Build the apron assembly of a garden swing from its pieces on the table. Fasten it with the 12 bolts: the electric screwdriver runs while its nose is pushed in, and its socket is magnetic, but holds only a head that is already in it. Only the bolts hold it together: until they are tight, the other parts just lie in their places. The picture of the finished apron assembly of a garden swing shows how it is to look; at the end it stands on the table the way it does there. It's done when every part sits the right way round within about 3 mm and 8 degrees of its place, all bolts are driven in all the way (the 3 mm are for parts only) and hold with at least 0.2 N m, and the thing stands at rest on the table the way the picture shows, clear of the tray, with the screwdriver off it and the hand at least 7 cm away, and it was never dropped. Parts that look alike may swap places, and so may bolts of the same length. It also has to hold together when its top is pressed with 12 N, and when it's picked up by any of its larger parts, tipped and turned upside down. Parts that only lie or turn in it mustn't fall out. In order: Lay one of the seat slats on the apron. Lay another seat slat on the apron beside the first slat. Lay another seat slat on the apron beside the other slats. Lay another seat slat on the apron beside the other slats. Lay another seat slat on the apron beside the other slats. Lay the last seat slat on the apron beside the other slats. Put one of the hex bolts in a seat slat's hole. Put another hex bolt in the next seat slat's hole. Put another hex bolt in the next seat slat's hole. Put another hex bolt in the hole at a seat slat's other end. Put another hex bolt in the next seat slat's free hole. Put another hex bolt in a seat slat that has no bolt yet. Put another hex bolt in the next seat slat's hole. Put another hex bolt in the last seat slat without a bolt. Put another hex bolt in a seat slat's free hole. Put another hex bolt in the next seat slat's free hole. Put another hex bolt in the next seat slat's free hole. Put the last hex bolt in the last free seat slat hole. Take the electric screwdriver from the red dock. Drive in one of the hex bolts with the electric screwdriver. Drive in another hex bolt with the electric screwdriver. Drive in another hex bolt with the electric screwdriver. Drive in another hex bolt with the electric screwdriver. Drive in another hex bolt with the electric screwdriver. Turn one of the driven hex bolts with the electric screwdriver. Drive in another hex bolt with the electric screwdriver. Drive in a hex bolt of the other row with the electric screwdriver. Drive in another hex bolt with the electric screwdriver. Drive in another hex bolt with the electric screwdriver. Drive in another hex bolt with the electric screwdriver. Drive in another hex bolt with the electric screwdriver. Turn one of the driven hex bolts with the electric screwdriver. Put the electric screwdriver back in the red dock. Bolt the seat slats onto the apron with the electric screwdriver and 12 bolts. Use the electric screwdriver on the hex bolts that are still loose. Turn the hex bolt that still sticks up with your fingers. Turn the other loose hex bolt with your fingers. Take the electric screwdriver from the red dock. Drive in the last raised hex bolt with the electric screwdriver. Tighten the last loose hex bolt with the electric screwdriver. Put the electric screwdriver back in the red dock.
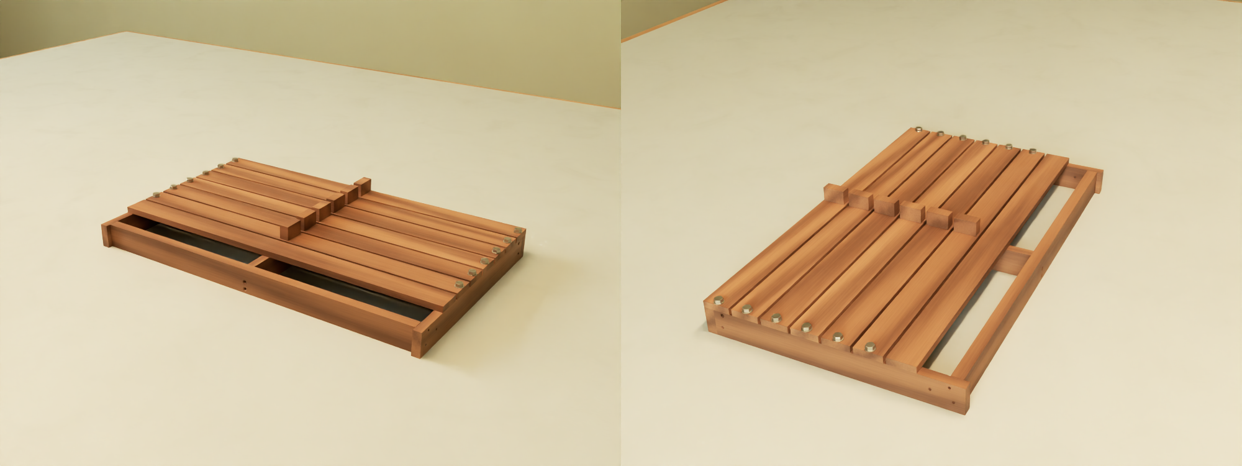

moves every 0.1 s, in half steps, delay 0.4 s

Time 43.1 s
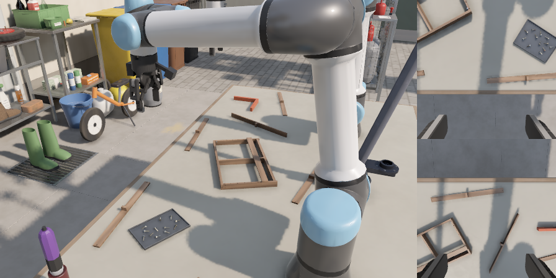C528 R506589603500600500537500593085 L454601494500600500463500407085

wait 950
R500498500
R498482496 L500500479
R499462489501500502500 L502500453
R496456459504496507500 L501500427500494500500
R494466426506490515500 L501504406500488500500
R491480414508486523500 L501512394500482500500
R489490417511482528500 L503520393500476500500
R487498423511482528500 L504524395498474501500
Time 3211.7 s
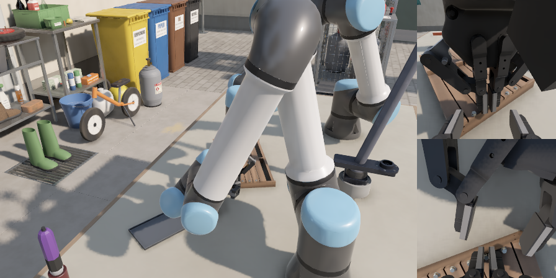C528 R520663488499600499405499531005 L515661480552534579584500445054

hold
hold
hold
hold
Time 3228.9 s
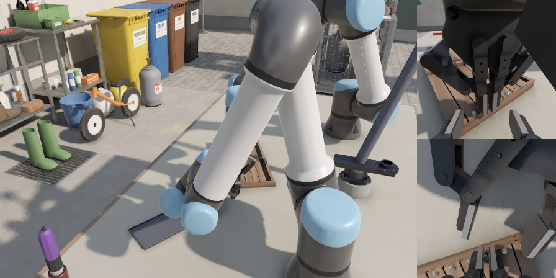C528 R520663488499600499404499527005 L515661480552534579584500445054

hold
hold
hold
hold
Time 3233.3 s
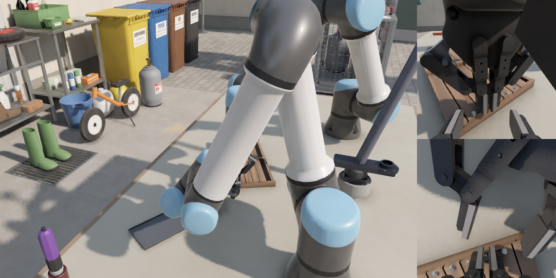C528 R520663488499600499404499527005 L515661480552534579584500445054

hold
hold
hold
hold
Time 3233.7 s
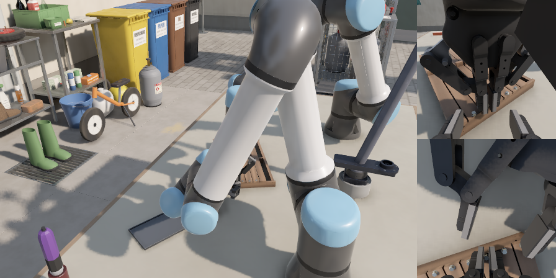C528 R520663488499600499404499527005 L515661480552534579584500445054

hold
hold
hold
hold
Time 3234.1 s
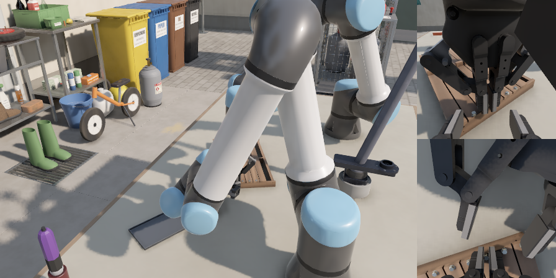C528 R520663488499600499404499527005 L515661480552534579584500445054

hold
hold
hold
hold
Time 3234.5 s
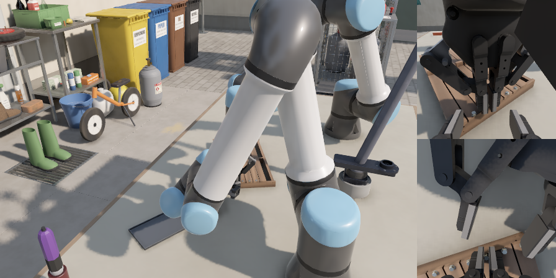C528 R520663488499600499404499527005 L515661480552534579584500445054

hold
hold
hold
hold
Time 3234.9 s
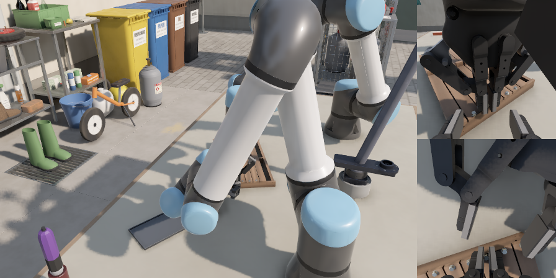C528 R520663488499600499404499527005 L515661480552534579584500445054

hold
hold
hold
hold
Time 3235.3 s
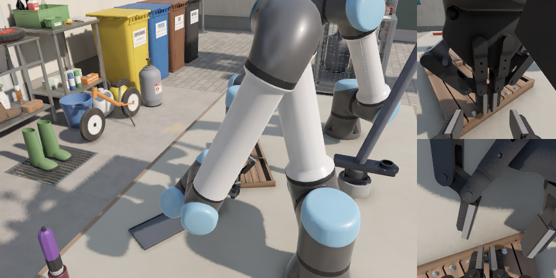C528 R520663488499600499404499527005 L515661480552534579584500445054

hold
hold
hold
hold
